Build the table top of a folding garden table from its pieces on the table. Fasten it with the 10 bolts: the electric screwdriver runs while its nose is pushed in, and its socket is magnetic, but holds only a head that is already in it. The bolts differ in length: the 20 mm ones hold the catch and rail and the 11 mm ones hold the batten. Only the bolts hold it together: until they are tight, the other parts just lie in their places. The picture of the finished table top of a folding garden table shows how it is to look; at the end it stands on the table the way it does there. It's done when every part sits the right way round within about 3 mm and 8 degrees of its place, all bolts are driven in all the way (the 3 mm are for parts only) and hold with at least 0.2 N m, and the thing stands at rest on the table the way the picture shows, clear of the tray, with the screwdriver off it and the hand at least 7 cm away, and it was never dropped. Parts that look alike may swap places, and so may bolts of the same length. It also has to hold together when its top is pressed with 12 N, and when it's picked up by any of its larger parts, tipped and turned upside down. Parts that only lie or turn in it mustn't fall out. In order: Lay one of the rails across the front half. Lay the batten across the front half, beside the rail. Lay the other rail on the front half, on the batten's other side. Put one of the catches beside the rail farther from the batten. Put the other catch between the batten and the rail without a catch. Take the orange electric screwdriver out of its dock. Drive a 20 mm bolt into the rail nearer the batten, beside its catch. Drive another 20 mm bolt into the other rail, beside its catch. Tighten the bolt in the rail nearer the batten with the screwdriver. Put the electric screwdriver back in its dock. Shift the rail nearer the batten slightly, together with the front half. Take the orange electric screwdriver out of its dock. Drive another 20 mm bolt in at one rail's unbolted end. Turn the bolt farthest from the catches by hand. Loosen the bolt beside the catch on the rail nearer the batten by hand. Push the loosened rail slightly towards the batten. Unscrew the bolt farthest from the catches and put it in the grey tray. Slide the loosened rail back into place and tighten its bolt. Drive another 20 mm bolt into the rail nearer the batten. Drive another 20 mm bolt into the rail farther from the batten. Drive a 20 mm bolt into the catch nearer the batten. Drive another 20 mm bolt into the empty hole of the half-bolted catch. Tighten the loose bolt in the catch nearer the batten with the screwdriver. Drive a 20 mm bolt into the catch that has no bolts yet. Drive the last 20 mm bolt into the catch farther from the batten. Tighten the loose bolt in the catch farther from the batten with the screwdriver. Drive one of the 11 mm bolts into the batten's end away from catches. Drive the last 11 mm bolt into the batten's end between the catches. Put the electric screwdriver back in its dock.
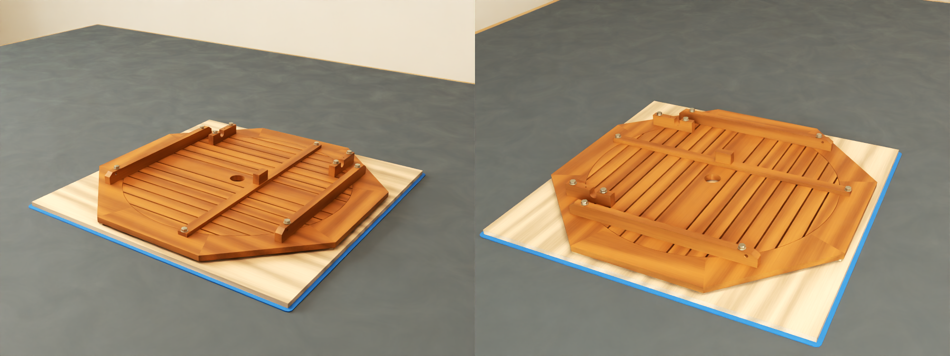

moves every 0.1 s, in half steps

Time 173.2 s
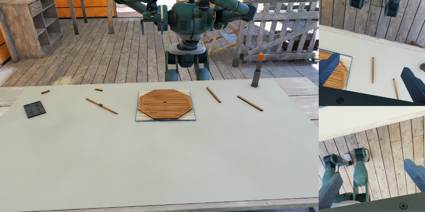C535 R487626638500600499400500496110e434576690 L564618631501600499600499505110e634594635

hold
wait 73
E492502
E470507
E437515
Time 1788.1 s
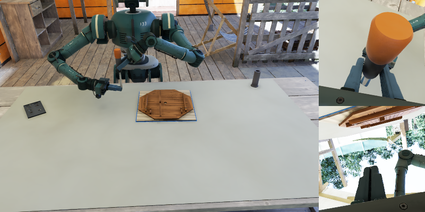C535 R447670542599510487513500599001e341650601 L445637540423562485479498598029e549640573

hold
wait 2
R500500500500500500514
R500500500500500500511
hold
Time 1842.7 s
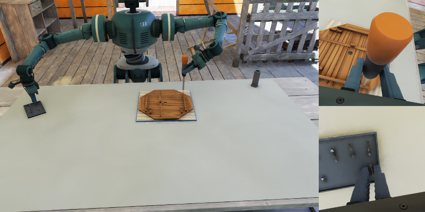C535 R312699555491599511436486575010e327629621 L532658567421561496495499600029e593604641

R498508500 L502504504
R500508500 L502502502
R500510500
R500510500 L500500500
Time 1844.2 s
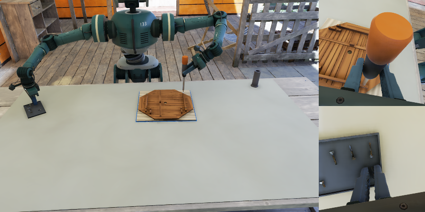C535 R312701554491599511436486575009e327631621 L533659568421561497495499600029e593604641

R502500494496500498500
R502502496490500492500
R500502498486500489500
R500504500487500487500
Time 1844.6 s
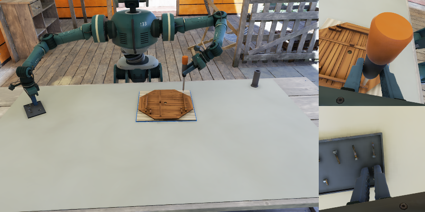C535 R312702554496600505435494576009e326628622 L533659568421561497495499600029e593604641

R498502500488500489500
R498502500
R500502500498500498490
hold
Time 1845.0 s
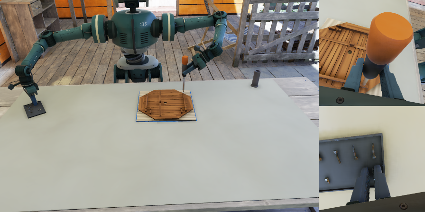C535 R312702554501600500435501576006e326625624 L533659568421561496495499600029e593604641

hold
hold
hold
hold
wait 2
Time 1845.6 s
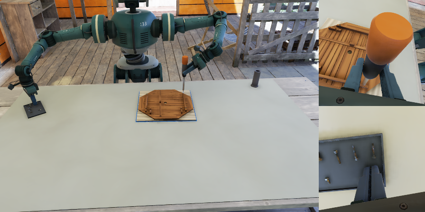C535 R312702553501600500435501576002e326625624 L533659568421561497495499600029e593604641

hold
hold
hold
hold
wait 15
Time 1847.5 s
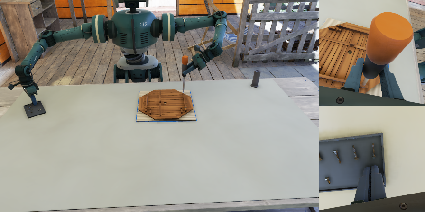C535 R312702553501600500435501576002e326625624 L533659568421561497495499600029e593604641

hold
hold
hold
hold
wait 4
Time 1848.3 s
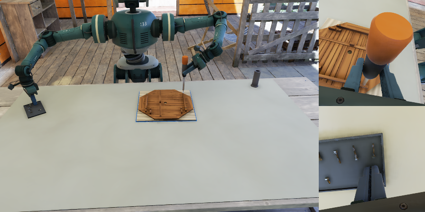C535 R312702553501600500435501576002e326625624 L533659568421561497495499600029e593604641

hold
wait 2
L500500500
L500502500
L500504500
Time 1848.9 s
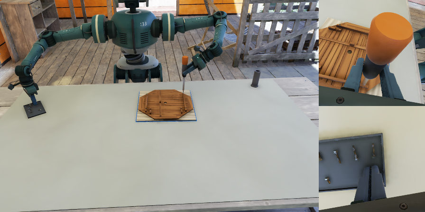C535 R312702553501600500435501576002e326625624 L533659568421561496495499600029e593604641

L500506500
L500508500
L500510500
L500508500
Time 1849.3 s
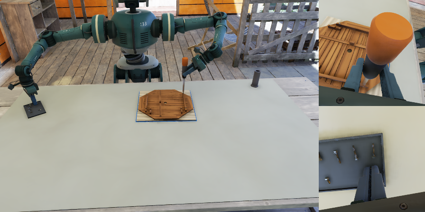C535 R312702553501600500435501576002e326625624 L533661568421561497495499600029e593605640

L500508500
L500508500
L500508500
L500508500
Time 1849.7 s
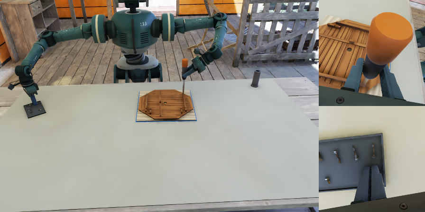C535 R312702553501600500435501576002e326625624 L533663568421561497495499600029e594606640

L500508500
R500500500 L500498500
hold
hold
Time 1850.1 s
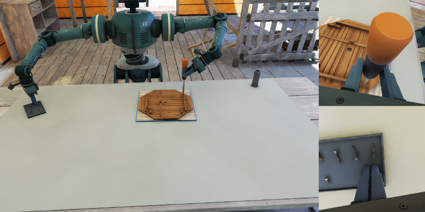C535 R312702553501600500435501576002e326625624 L533663568421561497495499600029e594606640

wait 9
L500500500
L500504500
L500508500
L500510500
hold
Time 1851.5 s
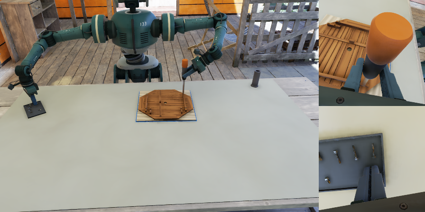C535 R312702554501600500435501576002e326625624 L533664568421561497495499600029e594607640

L500508500
hold
hold
hold
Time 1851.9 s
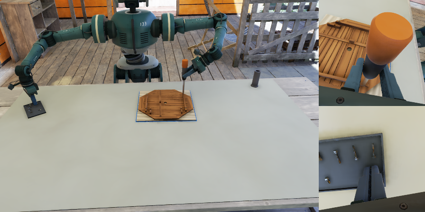C535 R312702554501600499435501576002e326625624 L533664568421561497495499600029e594607640

L500508500
hold
hold
hold
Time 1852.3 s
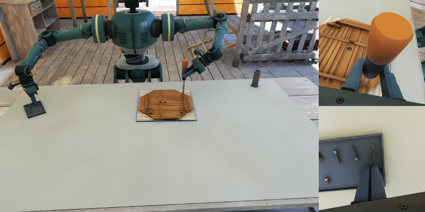C535 R312702554501600499435501576002e326625624 L533664568421561497495499600029e594607640

L500508500
hold
hold
hold
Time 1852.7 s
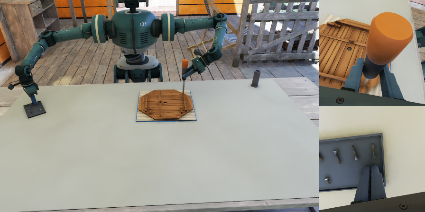C535 R312702554501600499435501576002e326625624 L533664568421561497495499600029e594607640

L500508500
hold
hold
L500508500
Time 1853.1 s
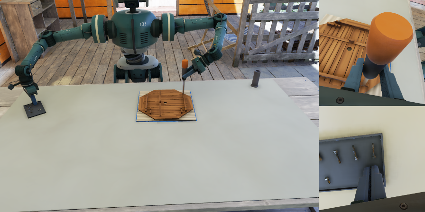C535 R312702554501600500435501576002e326625624 L533664568421561497495499600029e594607640

hold
hold
L500508500
hold
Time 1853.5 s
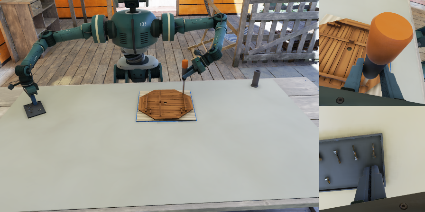C535 R312702554501600500435501576002e326625624 L533664568421561497495499600029e594607640

L500508500
hold
L500510500
hold
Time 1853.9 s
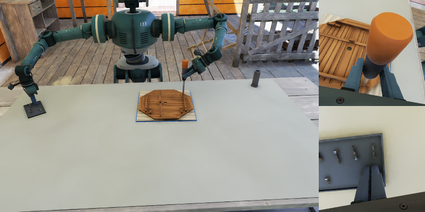C535 R312702554501600500435501576002e326625624 L533665568421561497495499600029e594608640

L500508500
hold
hold
hold
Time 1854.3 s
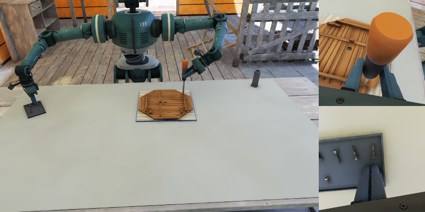C535 R312702554501600500435501576002e326625624 L533665568421561497495499600029e594608640

L500508500
hold
hold
L500508500
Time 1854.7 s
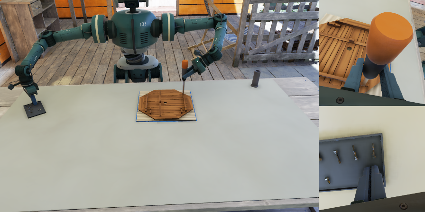C535 R312702554501600500435501576002e326625624 L533665568421561497495499600029e594608640

L500510500
hold
L500508500
hold
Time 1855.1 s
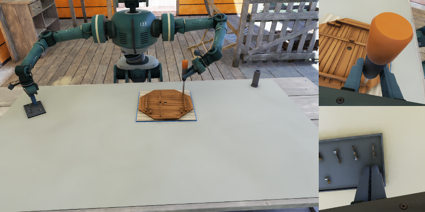C535 R312702554501600500435501576002e326625624 L533665568421561497495499600029e594608640

hold
hold
L500508500
hold
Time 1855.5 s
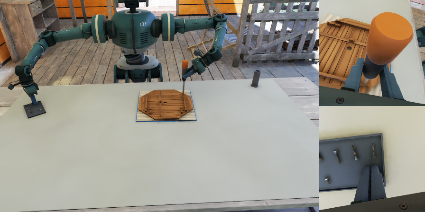C535 R312702554501600500435501576002e326625624 L533665568421561497495499600029e594608640

hold
L500510500
hold
L500508500
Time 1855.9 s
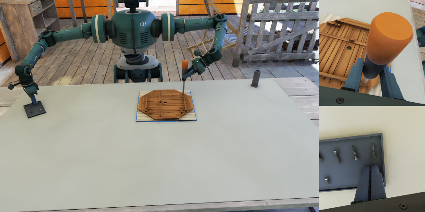C535 R312702554501600500435501576002e326625624 L533665568421561497495499600029e594608640

hold
hold
L500508500
hold
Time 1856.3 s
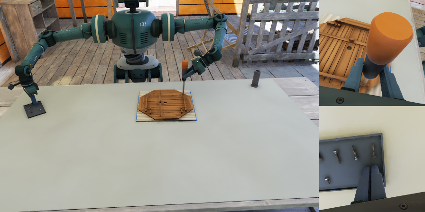C535 R312702554501600500435501576002e326625624 L533665568421561497495499600029e594608640

hold
L500510500
hold
L500508500
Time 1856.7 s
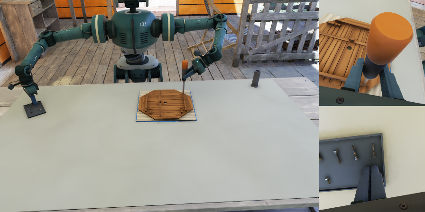C535 R312702554501600500435501576002e326625624 L533666568421561497495499600029e594608640

hold
hold
hold
hold
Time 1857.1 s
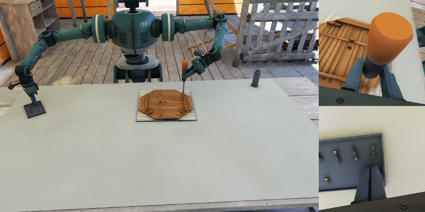C535 R312702554501600499435501576002e326625624 L533666568421561497495499600029e594608640

L500510500
hold
L500508500
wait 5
Le502518504
hold
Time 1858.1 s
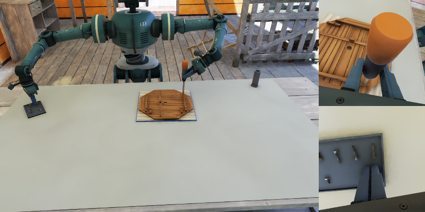C535 R312702554501600499435501576002e326625624 L533665568421561497495499600029e594609640

hold
hold
hold
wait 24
R500494500 L500502500
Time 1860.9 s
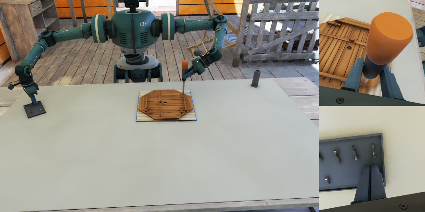C535 R312702554501600500435501576002e326625624 L533666568421561497495499600029e594610640

R500486500 L500494500
R506474498498500498500 L496478498
R518460497496502492500 L490460498
R536454498495506484500 L474444493
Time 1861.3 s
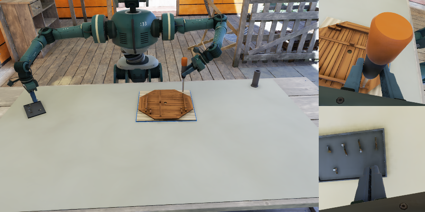C535 R315695553505600497436505577002e325620625 L531659568421561497495499600029e594609641

R558456497493508478500 L457442484500496500500
R578462496493508472500 L437450477500494502500
R594470496494510468500 L421458472500496502500
R602478495494512466500 L413468472500496502500
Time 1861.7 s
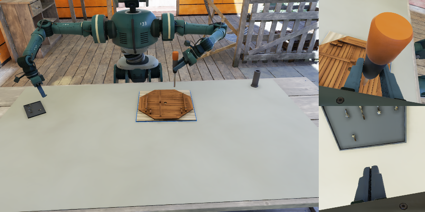C535 R333688552526596491445522580002e325610627 L516649563421561495492499600029e594620636

R604480493494512464500 L411476472500494500500
R603482491496512464500 L411482472500494500500
R603484491498512464500 L411484470500494502500
R602486493500514462500 L411484470500494502500
